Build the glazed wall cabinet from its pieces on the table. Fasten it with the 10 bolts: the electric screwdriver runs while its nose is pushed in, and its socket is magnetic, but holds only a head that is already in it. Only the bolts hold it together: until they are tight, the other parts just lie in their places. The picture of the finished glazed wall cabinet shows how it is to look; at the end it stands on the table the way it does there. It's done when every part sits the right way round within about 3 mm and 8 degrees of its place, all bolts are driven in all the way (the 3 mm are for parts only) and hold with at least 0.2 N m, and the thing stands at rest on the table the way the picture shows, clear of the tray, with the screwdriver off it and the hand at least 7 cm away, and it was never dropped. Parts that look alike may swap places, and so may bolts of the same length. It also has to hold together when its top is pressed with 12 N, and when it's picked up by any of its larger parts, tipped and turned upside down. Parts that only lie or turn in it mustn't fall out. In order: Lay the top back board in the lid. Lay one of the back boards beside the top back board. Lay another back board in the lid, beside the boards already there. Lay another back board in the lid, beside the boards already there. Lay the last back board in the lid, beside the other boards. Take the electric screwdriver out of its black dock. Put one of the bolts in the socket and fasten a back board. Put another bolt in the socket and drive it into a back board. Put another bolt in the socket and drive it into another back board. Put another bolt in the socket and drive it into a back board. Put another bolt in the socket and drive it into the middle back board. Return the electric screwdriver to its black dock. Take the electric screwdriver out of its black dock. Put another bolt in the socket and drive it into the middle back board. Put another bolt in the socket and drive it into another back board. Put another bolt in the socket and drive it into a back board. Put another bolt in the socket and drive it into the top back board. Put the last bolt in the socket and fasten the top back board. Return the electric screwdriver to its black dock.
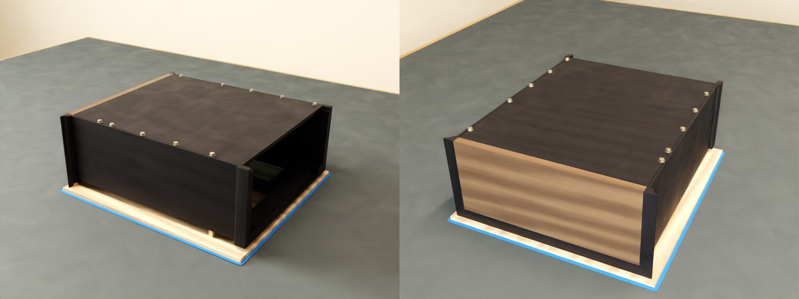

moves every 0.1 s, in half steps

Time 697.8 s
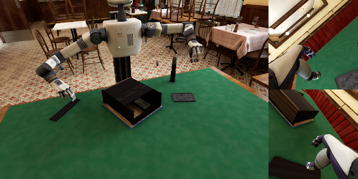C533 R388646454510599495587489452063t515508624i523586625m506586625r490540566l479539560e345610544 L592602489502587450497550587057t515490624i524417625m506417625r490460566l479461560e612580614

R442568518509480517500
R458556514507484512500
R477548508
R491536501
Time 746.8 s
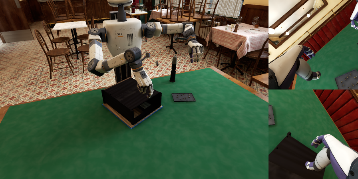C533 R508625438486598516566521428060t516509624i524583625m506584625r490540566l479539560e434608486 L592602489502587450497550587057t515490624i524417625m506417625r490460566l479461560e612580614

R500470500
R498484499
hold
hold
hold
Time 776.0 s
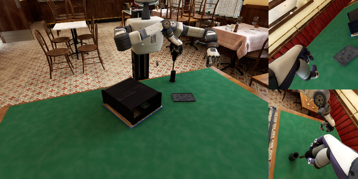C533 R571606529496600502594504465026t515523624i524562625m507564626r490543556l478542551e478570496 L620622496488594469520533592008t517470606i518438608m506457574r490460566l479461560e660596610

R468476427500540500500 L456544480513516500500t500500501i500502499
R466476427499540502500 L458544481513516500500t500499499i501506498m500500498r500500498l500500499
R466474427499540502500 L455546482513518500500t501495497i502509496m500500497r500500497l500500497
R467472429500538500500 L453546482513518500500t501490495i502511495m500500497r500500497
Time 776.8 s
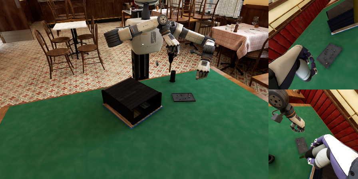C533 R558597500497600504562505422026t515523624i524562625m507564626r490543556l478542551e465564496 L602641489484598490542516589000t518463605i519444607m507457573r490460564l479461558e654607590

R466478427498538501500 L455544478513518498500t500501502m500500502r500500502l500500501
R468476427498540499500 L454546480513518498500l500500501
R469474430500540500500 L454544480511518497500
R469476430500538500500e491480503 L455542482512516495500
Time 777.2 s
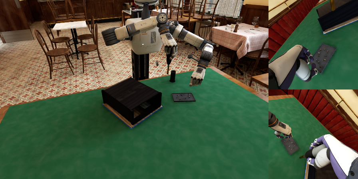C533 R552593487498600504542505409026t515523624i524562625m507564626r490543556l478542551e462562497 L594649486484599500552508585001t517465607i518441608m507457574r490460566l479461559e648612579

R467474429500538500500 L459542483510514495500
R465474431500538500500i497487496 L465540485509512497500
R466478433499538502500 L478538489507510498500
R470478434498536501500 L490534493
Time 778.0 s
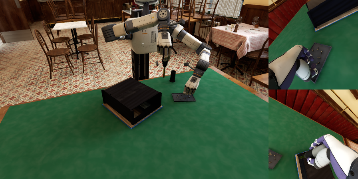C533 R541585462500600505496505400026t515522624i523563626m507564626r490543556l478542551e462557497 L586663482488599510561500579001t517464607i518441608m507457574r490460566l479461559e640616570

hold
hold
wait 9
Rt501524493
hold
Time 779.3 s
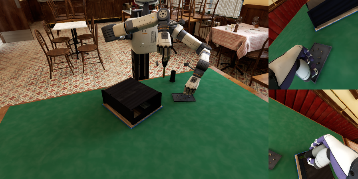C533 R541585462500600505496505400026t515522624i523562626m507564626r490543556l478542551e462557498 L586663482488599510561500579001t517464607i518441608m507457574r490460566l479461559e640616570

hold
L499500502
L497504503500502500500
L494508505500504500500
L493510504500504500500
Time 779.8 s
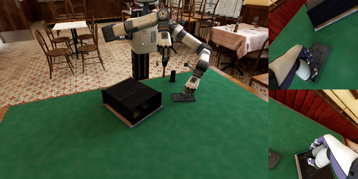C533 R541585462500600505496505400026t515522624i523562626m507564626r490543556l478542551e462557498 L585664482488599510562500578001t517464607i518441608m507457574r490460566l479461559e640616570

L493510504500504500500
L495510503500504500500
L497510503
L499512504500502500500
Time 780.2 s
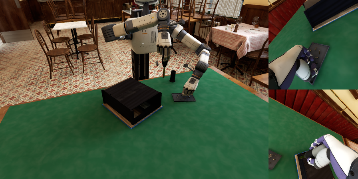C533 R541585462500600505496505400026t515522624i523562626m507564626r490543556l478542551e462557498 L584666483488599510564500577001t517464607i518441608m507457574r490460566l479461559e639617570

L499512502
L500510500
L500508500
L499506502
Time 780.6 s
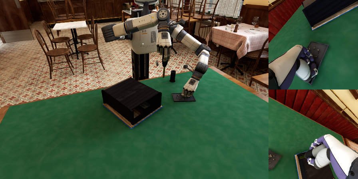C533 R541585462500600505496505400026t515522624i523562626m507564626r490543556l478542551e462557497 L584668483488599510564500577001t517464607i518441608m507457574r490460566l479461559e639618570

L501506502
L500508500
L500508500
L500500500t500501500
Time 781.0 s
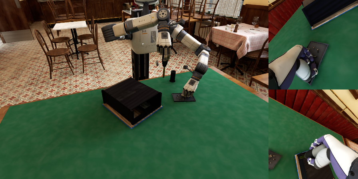C533 R541585463500600505496505400026t515522624i523562626m507564626r490543556l478542551e462557497 L584669483488599510564500577000t518464606i518441608m507457574r490460566l479461559e638619571

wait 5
Li500501500
hold
hold
hold
L500502500i500500499
Lt500496500i501505500
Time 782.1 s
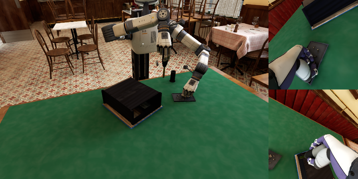C533 R541585462500600505496505400026t515522624i523562626m507564626r490543556l478542551e462557497 L584668483488599510564500577001t518465606i518442608m507457574r490460566l479461559e639619571

hold
L499502502
Lt500498500i500504500
Lt500497500
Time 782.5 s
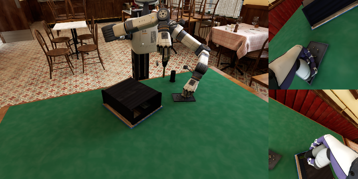C533 R541585462500600505496505400026t515522624i523562626m507564626r490543556l478542551e462557497 L584669483488599510564500577000t518461606i519447608m507457574r490460566l479461559e639619571

hold
Lt500500499i500502499m500500499r500500499
Lt501498498i501504497m500500497r500500497l500500498
hold
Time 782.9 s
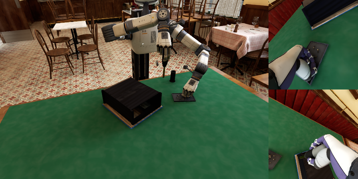C533 R541585462500600505496505400026t515522624i523562626m507564626r490543556l478542551e462557498 L584669483488599510564500577000t518461606i519448608m507457573r490460565l479461559e639619571

Lt500496498i501504498m500500497r500500497l501500497
Lm500500497r500500497
Lt500497499m500500497l501500498
L500502500m500500497r500500497l500500498
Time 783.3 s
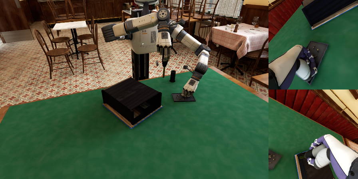C533 R541585462500600505496505400026t515522624i523562626m507564626r490543556l478542551e462557497 L584669483488599510564500577000t518461606i520448608m507457569r490460562l480461556e639619571

Lm500500497l500500498
Rt501525493 Lm500500497r500499497l500499498
hold
Lm500499498l500499499
Lr500499499l500499499
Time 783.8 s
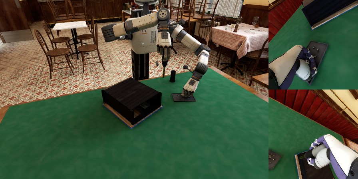C533 R541585462500600505496505400026t514522624i523562626m506564626r490543556l478542551e462557497 L584669483488599510564500577000t518461606i520448608m507456565r490459558l479460553e638619571

R502500501501500498500 L500500500
R514506502504500489500 L500488500r500499499l500499499
R525514506507500477500 L501474498501498502500
R533520508509500469500 L502464494510492509500
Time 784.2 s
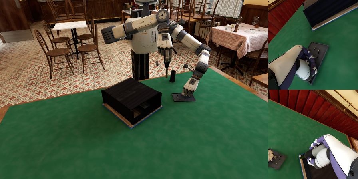C533 R544587463507599507496508400026t514522624i523562626m506564626r490543556l478542551e461559497 L584667483488599511564500577000t518461606i520448608m507456565r490458557l479459552e639618570

R535522509510500467500 L502466492520486517500
R536524507510500467500 L505472491525482520500
R536526505510500467500 L505478489527480523500
R538526505508500467500 L505480489527480523500
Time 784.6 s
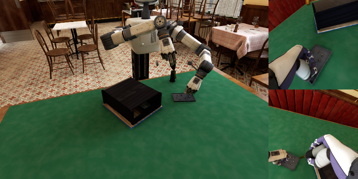C533 R553593465532594515499516401026t514522624i523562626m506564626r490543556l478542551e459568496 L584660481471592525554495584000t518461606i520448608m507456565r490458557l479459552e638616567

R538524507509500465500 L505480491524480524500
R538526507511498466500 L506480494524482524500
R538526507510498467500e489542501 L506480494523482526500
R532526506507500477500i499488496 L505480491522480525500e495500494
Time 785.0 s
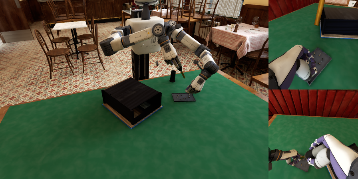C533 R561598466552583521504522403026t514522624i523562626m506564626r490543556l478542551e457577496 L585656480452581534544489589000t518461606i520448608m507456565r490458557l479459552e636617565

R524522505504500489500e502522501 L506482494521480527500
R513510504 L506478494519480527500
R505508506501500498500 L505486497518480529500
L506482495518480529500
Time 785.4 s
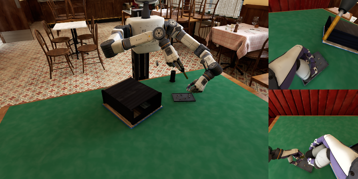C533 R564600467555581522505523403026t514523624i525562626m507564626r490543556l478542551e458580495 L585651479433565536534484593000t518461606i520448608m507456565r490458557l479459552e635617565

R498498499 L506484495518482531500
L504482495516482530500
Rt502525493 L504482495513480531500
L506482495513480531500
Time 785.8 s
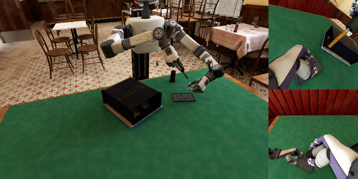C533 R564600467555581522505523403026t514523624i525562626m507564626r490543556l478542551e457580496 L585647478416545532525480595000t518461606i520448608m507456565r490458557l479459552e634620567

L505484497513480531500
Rt503525493i497488496 L503484497511482533500
L503484497509480532500
L501484496508480534500
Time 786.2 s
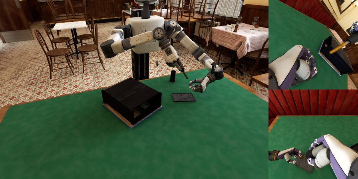C533 R564600467555581522505523403026t514522624i524562626m506564626r490543556l478542551e457580496 L586643477405523522517477596000t518461606i520448608m507456565r490458557l479459552e634624571

L501482496508480534500
L501482498507482533500
L501482498507482533500e498530527
L497480497504480535500
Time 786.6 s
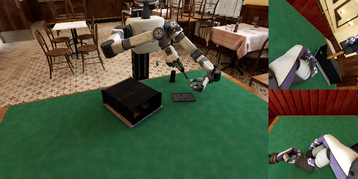C533 R564600467555581522505523403026t514522624i524562626m506564626r490543556l478542551e457580495 L586639475401499510510476597000t518461606i520448608m507456565r490458557l479459552e632630576

L495478496503482530500
L487472496502488520500
L480470496
L486478498
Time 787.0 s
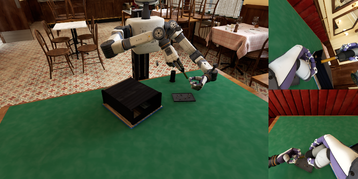C533 R564600467555581522505523403026t514522624i524562626m506564626r490543556l478542551e457581495 L583633474401487503506475597000t518461606i520448608m507456565r490458557l479459552e632634579

hold
L500498500499500502500
hold
hold
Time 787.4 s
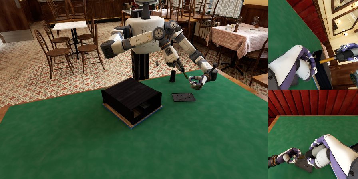C533 R564600467555581522505523403026t514522624i524562626m506564626r490543556l478542551e457581495 L583632474401487503506476597000t518461606i520448608m507456565r490458557l479459552e631634579

hold
hold
Lt501497499
hold
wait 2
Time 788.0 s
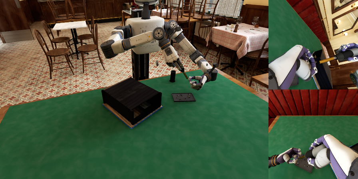C533 R564600467555581522505523403026t514522624i524562626m506564626r490543556l478542551e457581495 L583632474401487503506476597000t518461606i520448608m507456565r490458557l479459552e631634579

Rt503525493
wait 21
R500498500498498499500 L498500501
R500498500494492498500 L494498500502504501500
R500498500492488498500 L491496501505506504500
R499498498490486497500e487500502 L489492501505506504500
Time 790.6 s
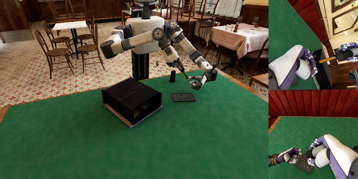C533 R564600467554581522509520402026t514522624i524562626m506564626r490543556l478542551e457581496 L582632474401486505508474596000t518461606i520448608m507456565r490458557l479459552e631634578

R500498500492488498500 L489494501505504504500
L492494500
R499498502498498499500 L496496501
L498494499
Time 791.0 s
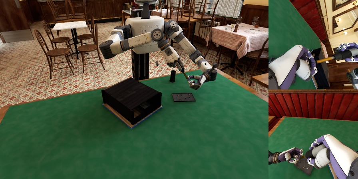C533 R564600467554581522515516402026t514522624i524562626m506564626r490543556l478542551e455581496 L580631474401484506511472596000t518461606i520448608m507456565r490458557l479459552e631633578

L498496499
L496496499
Rm499488496 L496498501
L496498501
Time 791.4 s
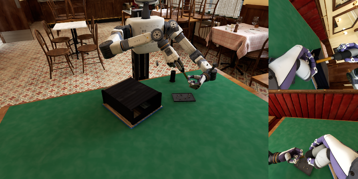C533 R564600467554581522515516402026t514522624i524562626m506564626r490543556l478542551e455581496 L580630474401484506510472596000t518461606i520448608m507456565r490458557l479459552e631633577

R500498500t503525493 L497498503498502499500
Rm500488495 L498498501499502496500i500504497
L500498500499504489500
L502498499498506480500i501504497
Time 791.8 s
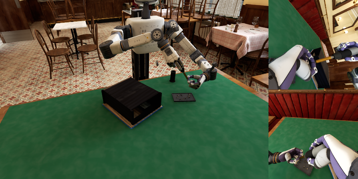C533 R564600467554581522515516402026t515522624i524562626m506564626r490543556l478542551e455581496 L579630474401487508511472595000t518461606i519448608m507456565r490458557l479459552e631632577

L504496499496508474500
L504496499495510467500
L502496501496510465500
L502496499496510465500
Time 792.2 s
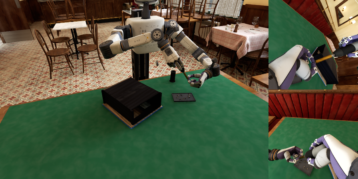C533 R564600467554581522515516402026t515522624i524562626m506564626r490543556l478542551e455581496 L580630474401508514511473596000t518461606i519448608m507456565r490458557l479459552e635626574

L502496499497510468500
L502494499497510470500
R500498500502504501500 L501494498496506472500e517466486
R500498500508512502500 L500494500493502475500t500497499
